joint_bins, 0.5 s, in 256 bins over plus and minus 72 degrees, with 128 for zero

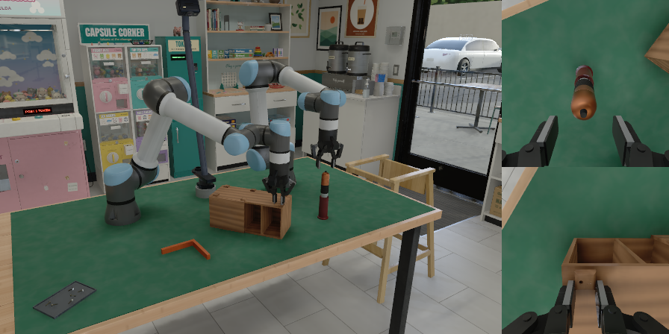R joints 35 28 83 110 90 86, 531 70 163, 0 1 -100, -79 -62 -1, 20. L joints -6 -8 112 104 90 -26, 492 332 249, 0 -1 -100, -34 -94 0, 55. Camera 1676 -737 758, -81 48 -32, 51 86 0

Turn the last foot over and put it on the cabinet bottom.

128 128 128 128 128 128 105 128 128 128 128 128 128 165
